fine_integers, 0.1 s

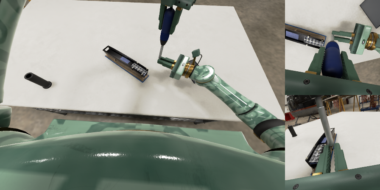R 501 -65 111, 43 90 -7, 90 -43 0, 9. L 504 -58 269, 0 0 -100, -50 -86 0, 32. Base. Camera 165 3 489, 36 2 -93, 7 -100 0
50058,-6518,11129,-15921,-10096,-14788,931,50438,-5807,26879,-30322,8158,-40,3241,0,0,0

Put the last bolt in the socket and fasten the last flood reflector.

49927,-6744,11170,-15898,-10095,-14795,1665,50401,-5828,27121,-30324,8160,-40,47,0,0,0
